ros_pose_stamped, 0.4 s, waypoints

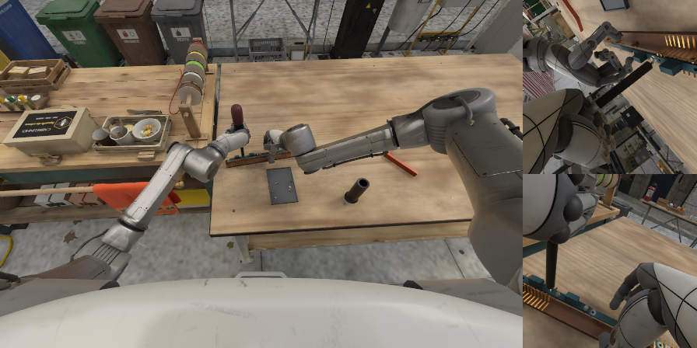R 623 -21 27, -5 26 -97, 98 20 0, 21, tips 15 25 122, 17 76 124, 6 47 80, -11 44 72. L 670 92 146, 98 16 -9, -15 98 10, 0, tips 23 -68 113, 22 -45 68, 5 -44 69, -11 -40 63. Base. Head 0 58. Camera 125 0 684, 53 0 -85, 0 -100 0
right_pose: {position: {x: 0.6231, y: -0.0208, z: 0.0272}, orientation: {x: -0.626, y: -0.769, z: -0.084, w: 0.101}}
right_gripper: {position: 0.0209}
right_thumb: {thumb_x: 0.0154, thumb_y: 0.0248, thumb_z: 0.1225}
right_index: {index_x: 0.0174, index_y: 0.0763, index_z: 0.1238}
right_middle: {middle_x: 0.0063, middle_y: 0.0474, middle_z: 0.0798}
right_ring: {ring_x: -0.0110, ring_y: 0.0437, ring_z: 0.0716}
left_pose: {position: {x: 0.6695, y: 0.0924, z: 0.1458}, orientation: {x: -0.019, y: 0.739, z: 0.088, w: 0.668}}
left_gripper: {position: 0.0000}
left_thumb: {thumb_x: 0.0234, thumb_y: -0.0682, thumb_z: 0.1126}
left_index: {index_x: 0.0218, index_y: -0.0450, index_z: 0.0684}
left_middle: {middle_x: 0.0055, middle_y: -0.0436, middle_z: 0.0691}
left_ring: {ring_x: -0.0112, ring_y: -0.0404, ring_z: 0.0629}
base: {forward: 0.0000, left: 0.0000, turn_left: 0.000}
head: {pan: 0.000, tilt: 1.013}

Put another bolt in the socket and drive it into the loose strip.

right_pose: {position: {x: 0.6230, y: -0.0208, z: 0.0273}, orientation: {x: -0.622, y: -0.772, z: -0.084, w: 0.103}}
right_gripper: {position: 0.0210}
right_thumb: {thumb_x: 0.0156, thumb_y: 0.0247, thumb_z: 0.1225}
right_middle: {middle_x: 0.0062, middle_y: 0.0475, middle_z: 0.0800}
right_ring: {ring_x: -0.0110, ring_y: 0.0437, ring_z: 0.0717}
left_pose: {position: {x: 0.6699, y: 0.0917, z: 0.1467}, orientation: {x: -0.017, y: 0.739, z: 0.090, w: 0.667}}
left_thumb: {thumb_x: 0.0244, thumb_y: -0.0709, thumb_z: 0.1108}
left_index: {index_x: 0.0221, index_y: -0.0444, index_z: 0.0685}
left_middle: {middle_x: 0.0059, middle_y: -0.0469, middle_z: 0.0670}
left_ring: {ring_x: -0.0115, ring_y: -0.0418, ring_z: 0.0613}
base: {forward: -0.0003, left: 0.0001, turn_left: 0.000}
